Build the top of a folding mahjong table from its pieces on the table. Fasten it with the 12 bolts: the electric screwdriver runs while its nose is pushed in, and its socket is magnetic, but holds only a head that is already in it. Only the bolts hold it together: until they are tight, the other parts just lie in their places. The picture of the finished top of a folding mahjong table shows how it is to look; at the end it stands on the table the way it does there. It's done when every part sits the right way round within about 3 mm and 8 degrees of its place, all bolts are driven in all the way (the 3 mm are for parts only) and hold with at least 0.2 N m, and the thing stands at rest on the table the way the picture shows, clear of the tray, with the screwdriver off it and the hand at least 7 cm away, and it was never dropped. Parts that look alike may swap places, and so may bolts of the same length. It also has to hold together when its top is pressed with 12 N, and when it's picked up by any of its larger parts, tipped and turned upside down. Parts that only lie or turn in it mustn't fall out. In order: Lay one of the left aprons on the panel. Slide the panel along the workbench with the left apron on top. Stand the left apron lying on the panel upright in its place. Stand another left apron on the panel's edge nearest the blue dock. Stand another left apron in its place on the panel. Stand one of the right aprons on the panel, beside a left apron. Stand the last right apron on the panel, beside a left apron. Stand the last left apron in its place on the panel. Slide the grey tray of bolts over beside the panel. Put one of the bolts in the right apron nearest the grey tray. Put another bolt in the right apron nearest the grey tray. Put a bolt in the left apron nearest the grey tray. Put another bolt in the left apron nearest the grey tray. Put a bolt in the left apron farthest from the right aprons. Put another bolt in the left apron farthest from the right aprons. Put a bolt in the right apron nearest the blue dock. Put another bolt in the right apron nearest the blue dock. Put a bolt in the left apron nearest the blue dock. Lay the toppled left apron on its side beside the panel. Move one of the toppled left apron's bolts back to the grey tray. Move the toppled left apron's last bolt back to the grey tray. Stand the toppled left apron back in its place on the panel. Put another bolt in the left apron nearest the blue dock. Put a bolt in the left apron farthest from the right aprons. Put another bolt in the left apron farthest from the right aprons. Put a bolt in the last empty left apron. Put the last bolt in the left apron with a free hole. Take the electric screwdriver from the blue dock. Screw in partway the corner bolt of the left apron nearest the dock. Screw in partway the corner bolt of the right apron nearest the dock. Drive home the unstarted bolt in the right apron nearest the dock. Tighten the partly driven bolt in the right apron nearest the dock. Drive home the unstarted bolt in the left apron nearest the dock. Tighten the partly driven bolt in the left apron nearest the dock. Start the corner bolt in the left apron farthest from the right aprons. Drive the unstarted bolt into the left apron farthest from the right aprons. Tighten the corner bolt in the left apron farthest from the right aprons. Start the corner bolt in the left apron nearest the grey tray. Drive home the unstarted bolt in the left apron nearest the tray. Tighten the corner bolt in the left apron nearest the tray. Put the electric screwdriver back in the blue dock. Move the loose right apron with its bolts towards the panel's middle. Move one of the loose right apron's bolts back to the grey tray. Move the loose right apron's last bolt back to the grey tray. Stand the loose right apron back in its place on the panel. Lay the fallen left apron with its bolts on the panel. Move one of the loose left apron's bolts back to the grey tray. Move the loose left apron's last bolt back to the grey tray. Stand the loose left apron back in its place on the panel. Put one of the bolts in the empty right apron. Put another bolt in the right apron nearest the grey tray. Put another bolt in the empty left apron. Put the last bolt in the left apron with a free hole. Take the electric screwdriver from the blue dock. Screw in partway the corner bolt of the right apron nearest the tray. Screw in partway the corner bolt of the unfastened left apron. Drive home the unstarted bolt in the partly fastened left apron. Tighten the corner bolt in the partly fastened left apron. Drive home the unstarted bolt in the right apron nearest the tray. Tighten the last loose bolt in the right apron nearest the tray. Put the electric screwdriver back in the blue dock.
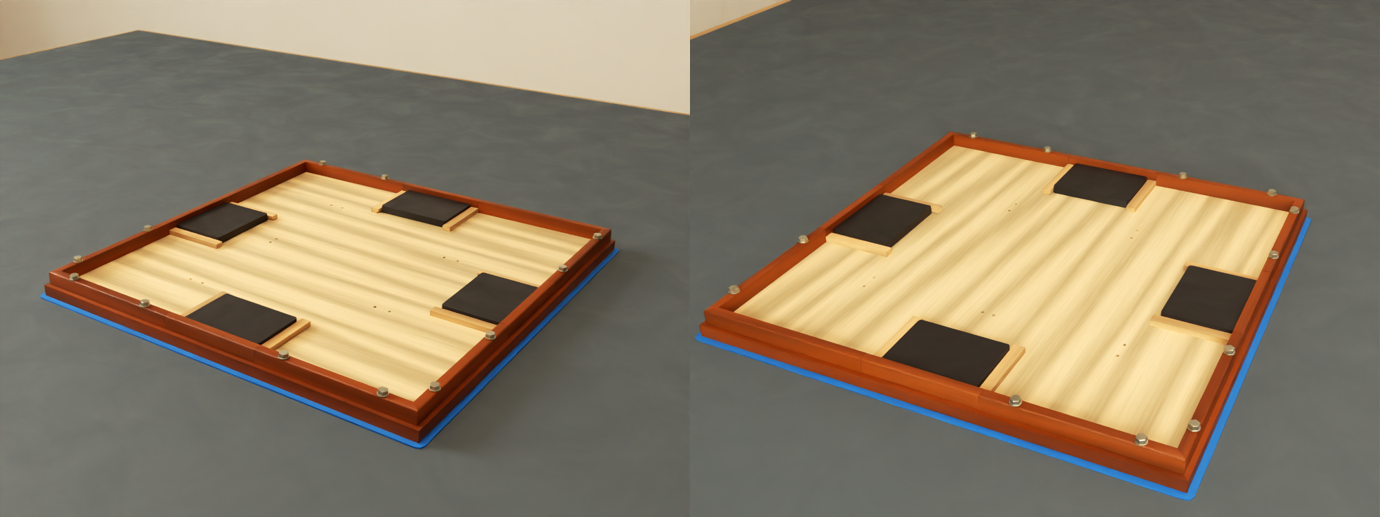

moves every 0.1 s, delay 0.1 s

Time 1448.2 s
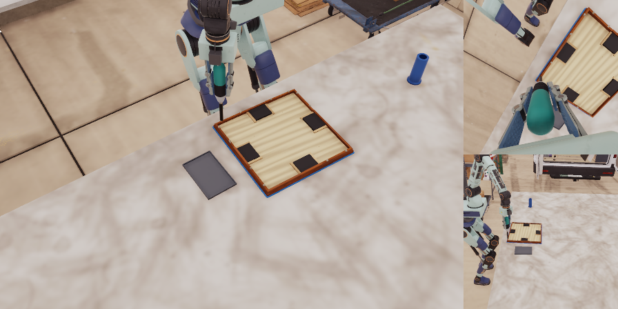C551 R490736501500600501599500484035e502607564

hold
R500502500
R501500500
R501499501
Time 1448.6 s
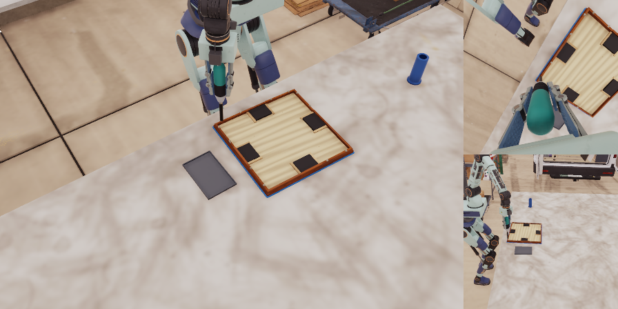C551 R490736501500600501599500483035e502607564

hold
R500495501
R500475500
R500459500
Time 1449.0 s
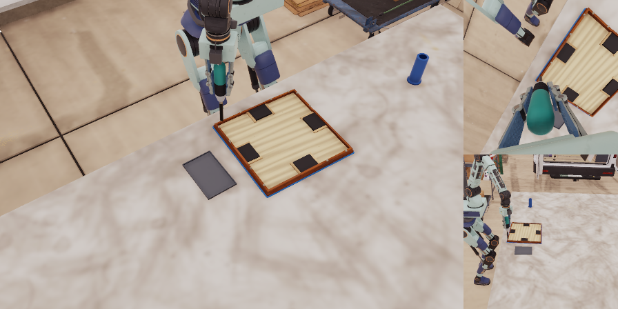C551 R491734501500600501599500483035e502605567

R500469501
R500490500
hold
hold
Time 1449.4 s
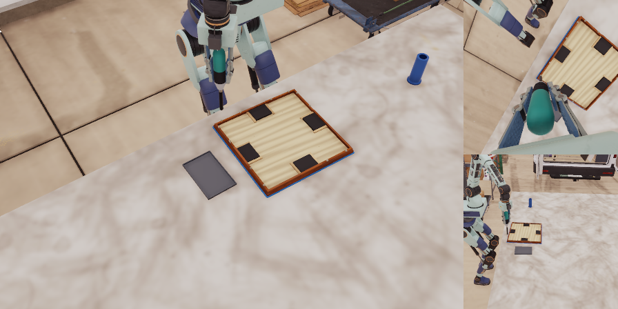C551 R491724501500600501599500483035e502603571

hold
hold
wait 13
R502500501500498500500
R506501504500495500500
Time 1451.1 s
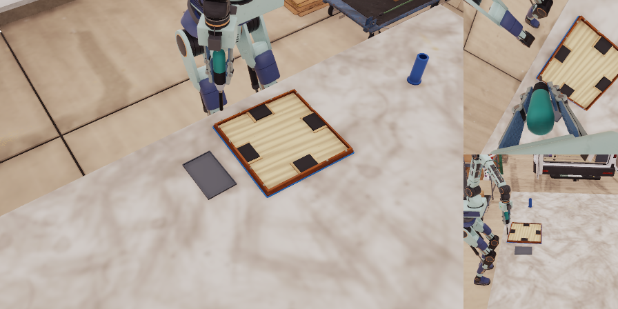C551 R491725501500600501599500483035e502603571

R513504507500489500500
R520508511500483500500
R524511514500479500500
R525511514500477500500
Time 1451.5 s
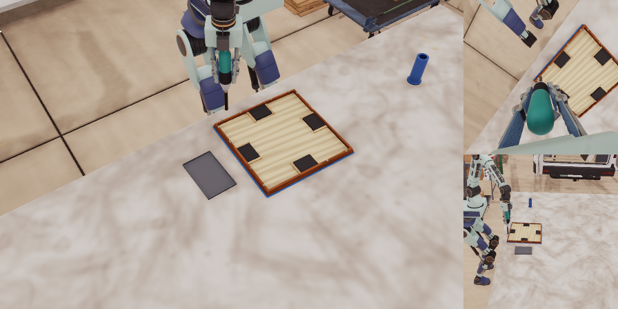C551 R496727504500600501600500499035e503603572

R520510512500480500500
R515509509500486499500
R508507505500492499500
R503504502
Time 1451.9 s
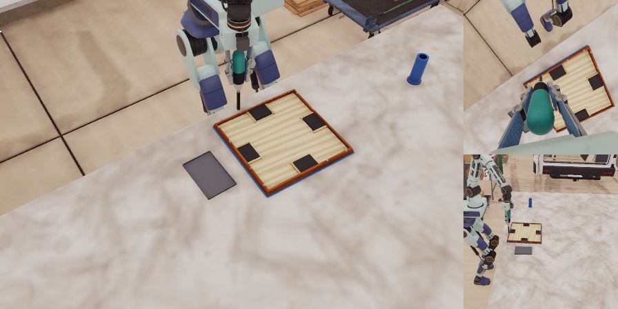C551 R505732510500600501596500529035e504602574

R500502500500499500500
hold
hold
hold
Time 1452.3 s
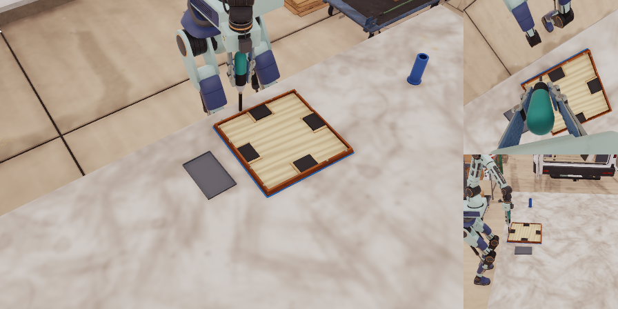C551 R505734510500600501595500531035e504603573

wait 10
R500501500
R500503500
hold
hold
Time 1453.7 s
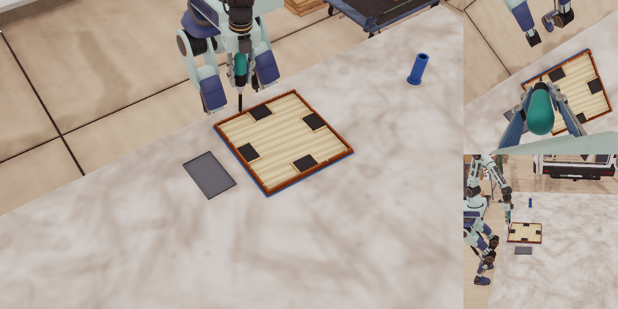C551 R505735510500600501595500531035e505603572

R500500501
hold
R501499501
R501499501
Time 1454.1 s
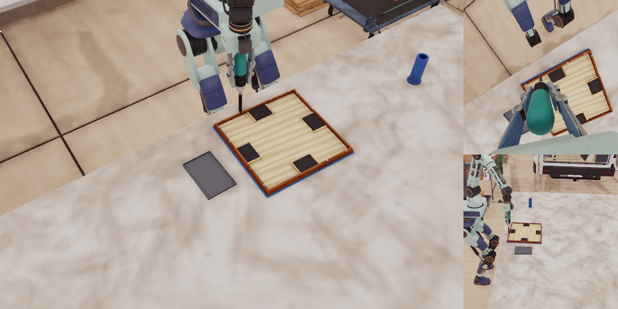C551 R505735510500600501595500531035e505603572

hold
hold
hold
hold
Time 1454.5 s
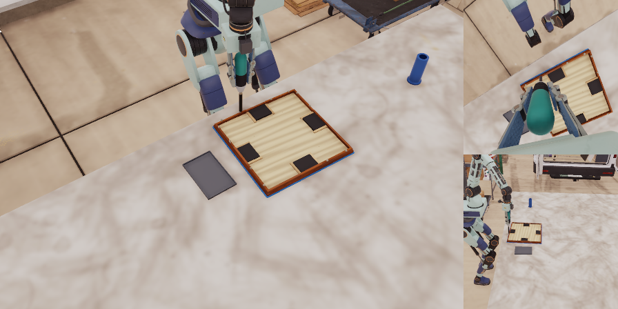C551 R505735511500600501595500531035e505603573

hold
hold
hold
hold
R500500500
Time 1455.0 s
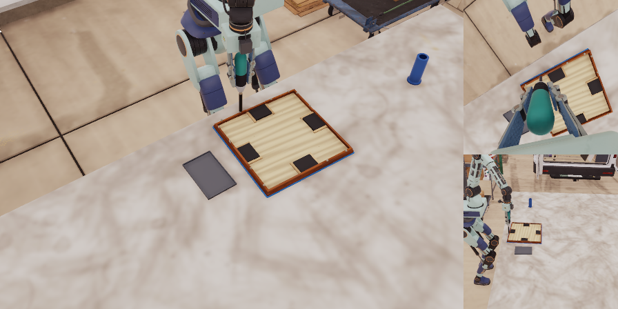C551 R505735510500600501595500531035e505603573

R500503500
R500504500
R500504500
hold
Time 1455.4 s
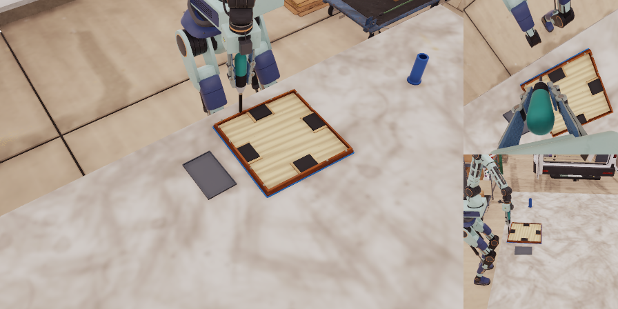C551 R505736510500600501595500531035e505603572

R500504501
hold
hold
hold
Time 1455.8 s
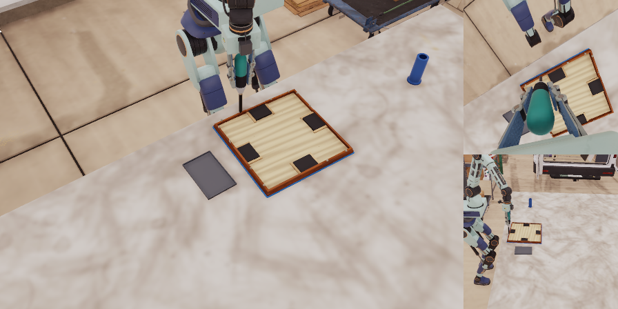C551 R505736510500600501595500531035e505603572

hold
hold
hold
hold
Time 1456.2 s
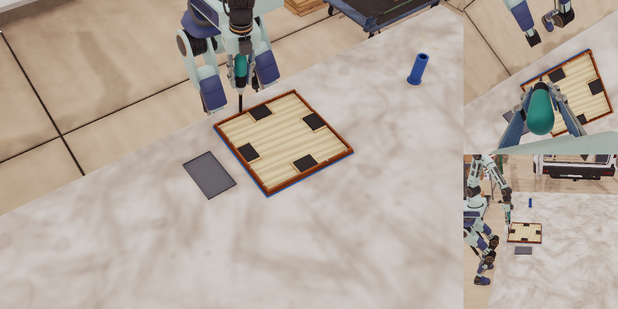C551 R505736510500600501595500531035e505603572

hold
hold
R500503500
hold
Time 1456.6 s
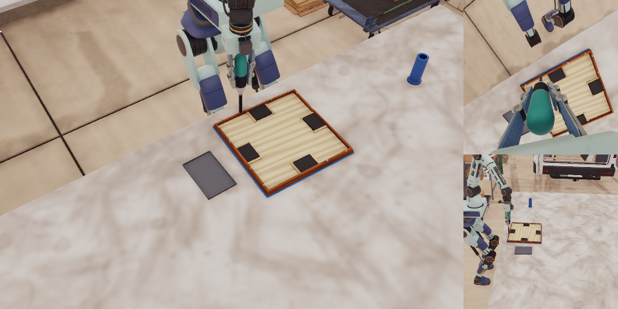C551 R505736510500600501595500531035e505603572

hold
R500503501
hold
hold
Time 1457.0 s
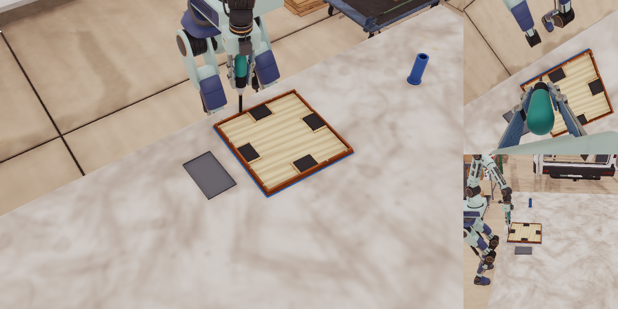C551 R505736510500600501595500531035e505603571

hold
hold
hold
hold
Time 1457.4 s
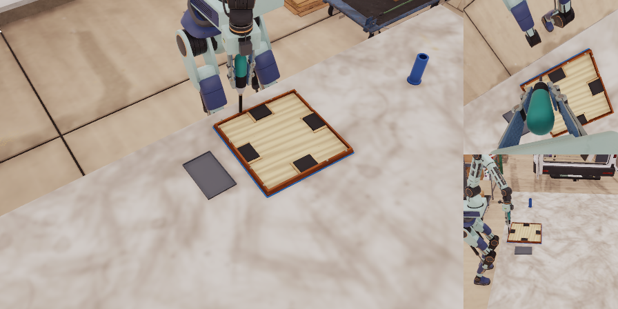C551 R505736510500600501595500531035e505603571

R500503501
R500504501
hold
hold
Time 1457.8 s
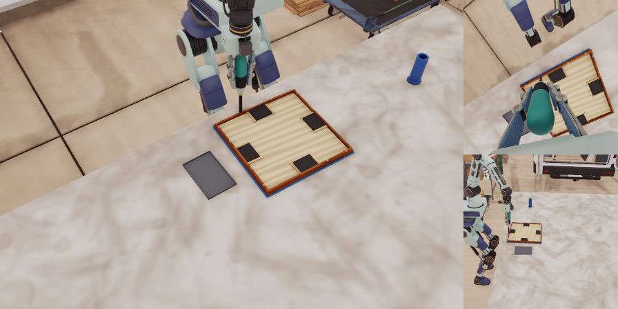C551 R505737510500600501595500531035e505603571

hold
hold
R500503500
hold
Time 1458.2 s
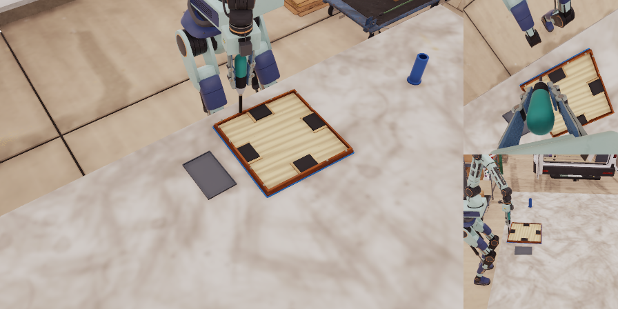C551 R505737510500600501595500531035e505603571

R500503501
R500504501
hold
hold
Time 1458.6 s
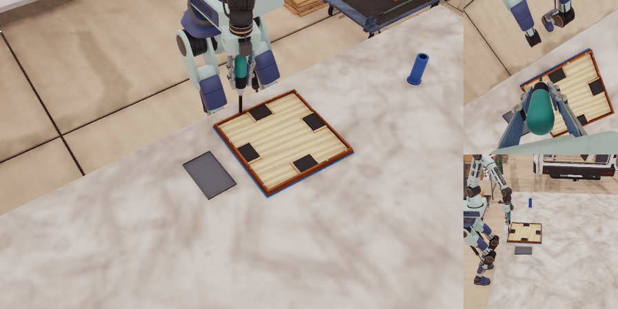C551 R505737510500600501595500531035e505603571

hold
hold
hold
hold
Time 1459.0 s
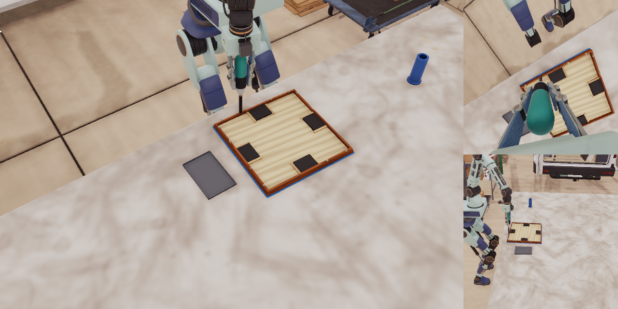C551 R505737510500600501595500531035e505604571

hold
R500503501
R500504501
hold
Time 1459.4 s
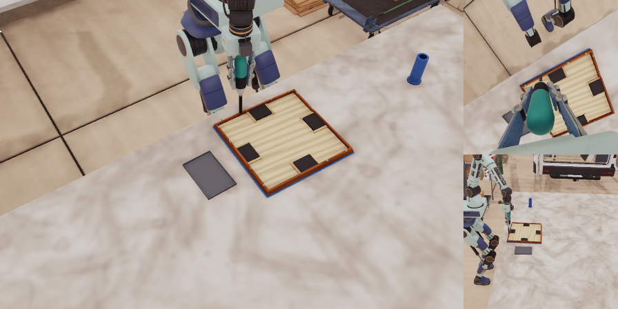C551 R505737510500600501595500531035e505604571

hold
hold
hold
hold
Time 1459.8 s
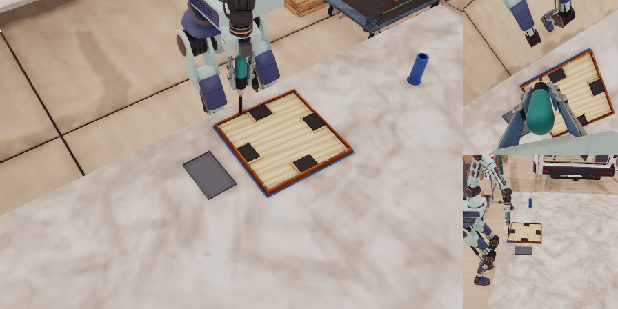C551 R505737510500600501595500531035e505604571

hold
hold
R500503500
hold
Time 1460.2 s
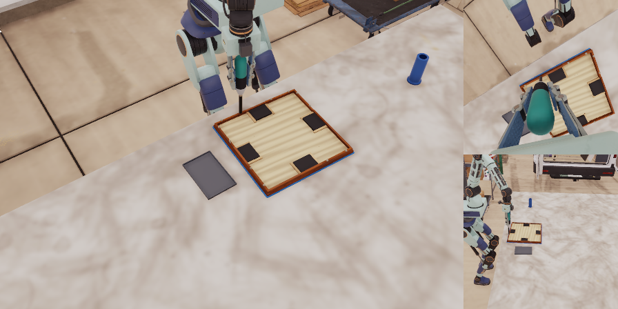C551 R505737510500600501595500531035e505604571

hold
R500502501e504501499
R500483501
R500461501
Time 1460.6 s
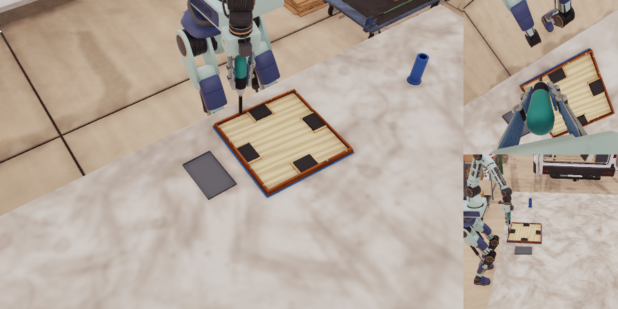C551 R505735510500600501595500531035e505603573

R500463501
R500484501
R500498499
hold
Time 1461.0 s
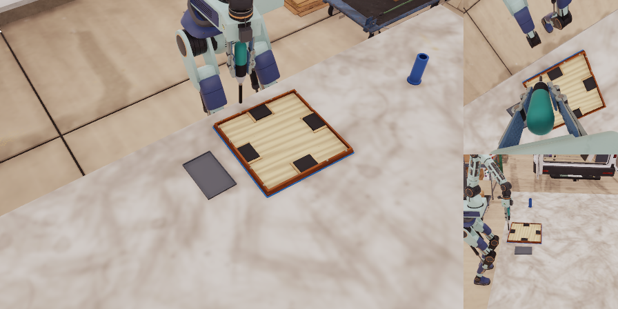C551 R505726511500600501595500531035e505601579

hold
hold
hold
hold
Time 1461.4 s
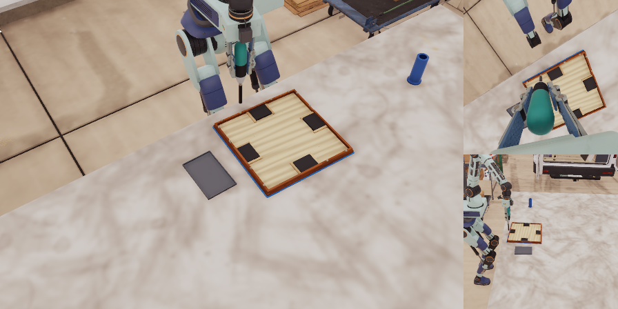C551 R505726511500600501595500531035e505601579

hold
R499500500
R495501498
R490503494
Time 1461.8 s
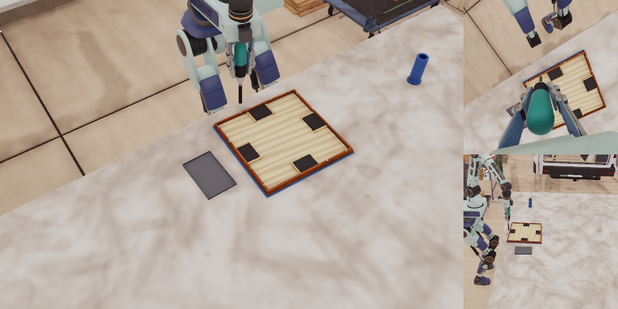C551 R505726510500600501595500531035e505601578

R483506489500499500500
R476508485500498500500
R473510484500498500500
R476510485
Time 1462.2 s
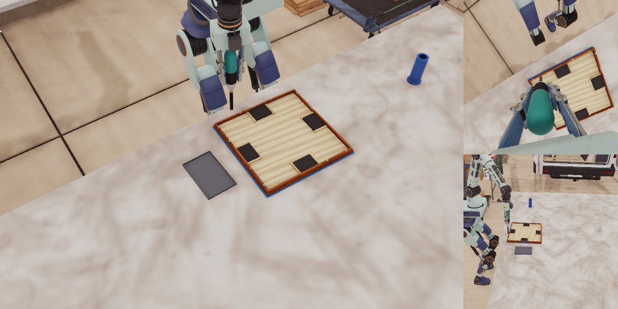C551 R497729505500600502595499533035e503603573

R483510490499499501500
R491508495
R497505498
R499503499500500500500
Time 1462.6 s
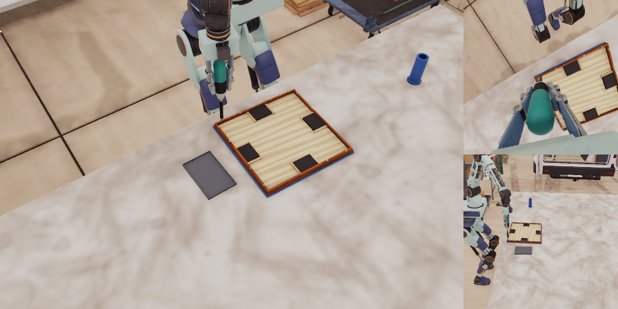C551 R490734501500600501594500534035e502606566

R500501500
hold
hold
hold
hold
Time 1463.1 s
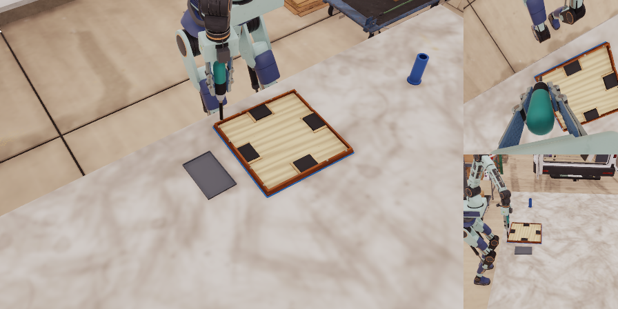C551 R490734501500600501594500534035e502606565

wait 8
R500500500
R500503500
R500506500
R500505500
hold
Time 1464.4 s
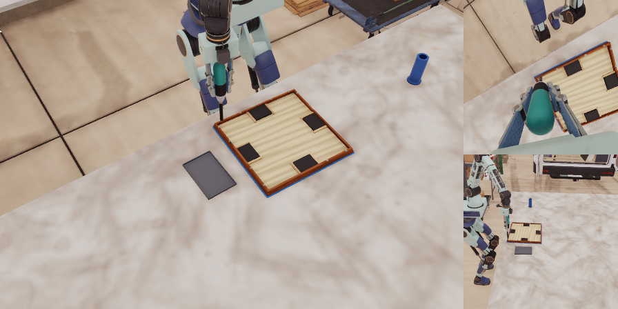C551 R490736501500600501594500534035e502606565

R500504501
R501504501
R500504500
hold
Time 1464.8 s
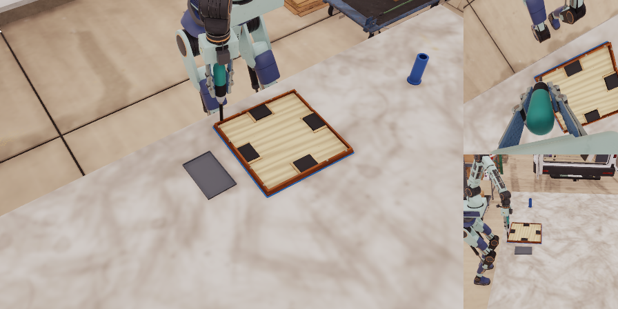C551 R490736501500600501594500534035e502607564

R500503500
hold
R500503500
hold
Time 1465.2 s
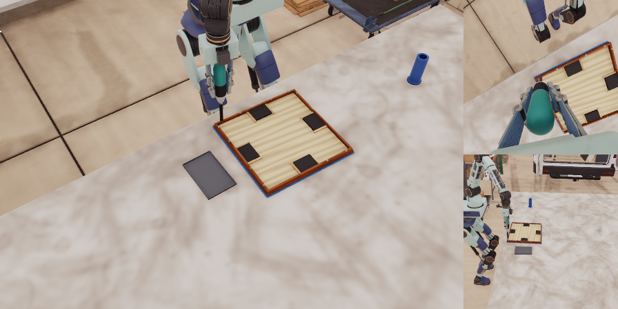C551 R490737501500600501594500534035e502607564

R500504500
hold
hold
hold
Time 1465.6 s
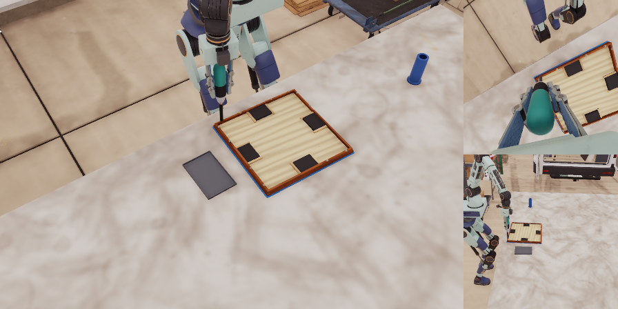C551 R490737501500600501594500534035e502607564

hold
R500504500
hold
hold
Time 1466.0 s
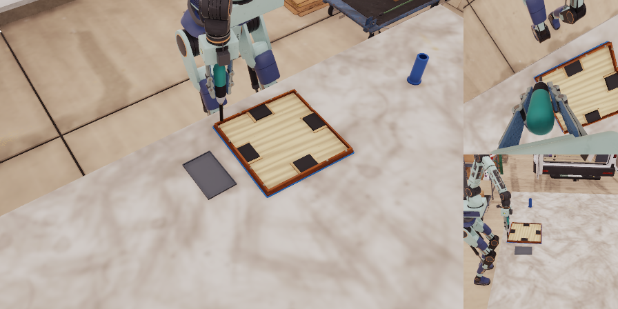C551 R490737501500600501594500534035e502607564

hold
hold
R500504500
hold
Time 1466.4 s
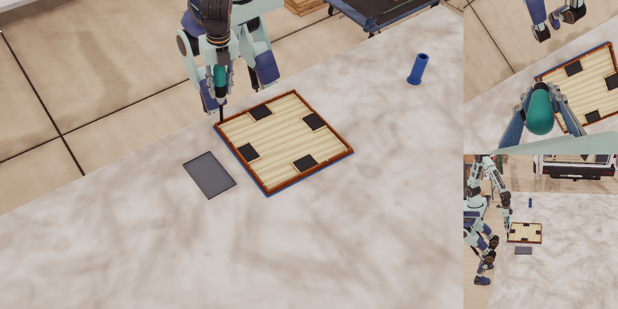C551 R490737501500600501594500534035e502607563

hold
hold
hold
R500504500
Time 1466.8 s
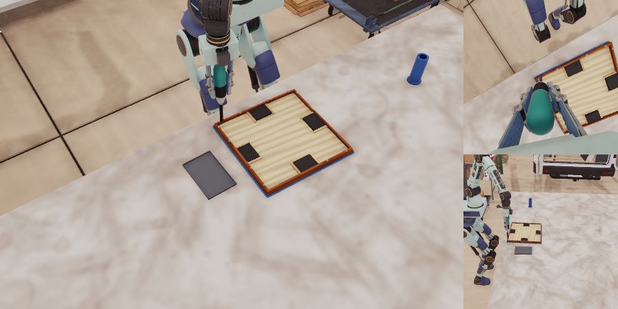C551 R490737501500600501594500534035e502607563

hold
hold
hold
hold
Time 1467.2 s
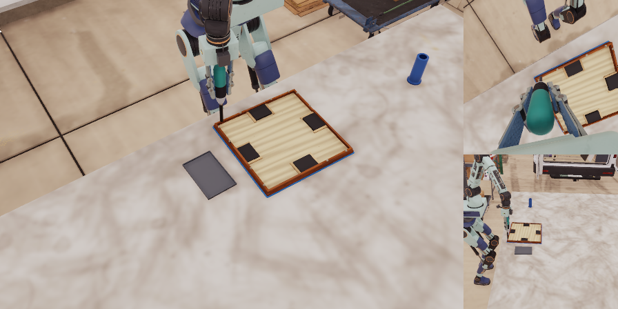C551 R490738501500600501594500534035e502607563

hold
hold
hold
hold
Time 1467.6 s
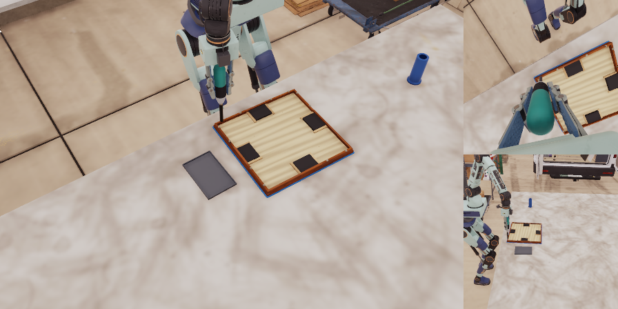C551 R490738501500600501594500534035e502607563

R500502500
R500484500
R500463501
R499465501
R499484501
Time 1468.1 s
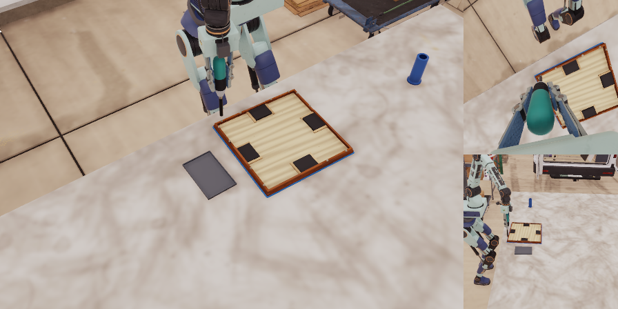C551 R490728501500600501594500534035e502605568

R500499499
hold
hold
hold
hold
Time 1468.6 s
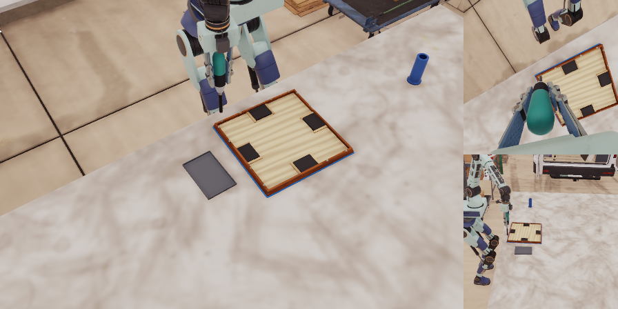C551 R490727501500600501594500534035e501604570

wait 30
R501499498
R503500494
R507501487
R511503479
R514505474
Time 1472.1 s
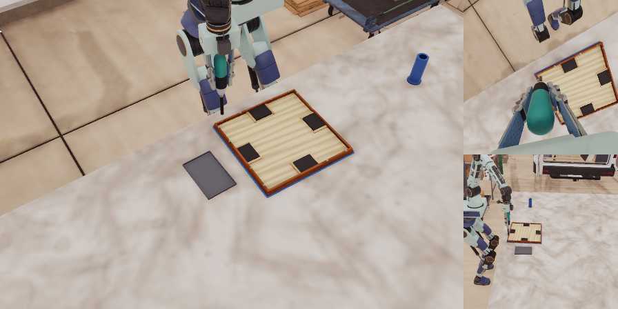C551 R492727497500600501594500534035e503606566

R514506472
R514506473
R514505473
R512504476
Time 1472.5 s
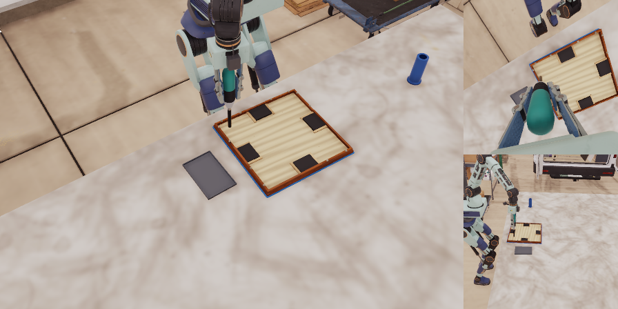C551 R499730486500600502594500534035e505612556

R508503484
R505501491
hold
hold
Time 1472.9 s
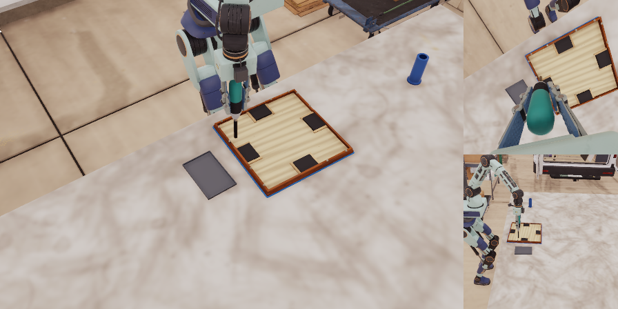C551 R502732479500600501594500534035e506614552

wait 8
R500499500
hold
hold
hold
hold
R499499500500502500500
R498499500500505500500
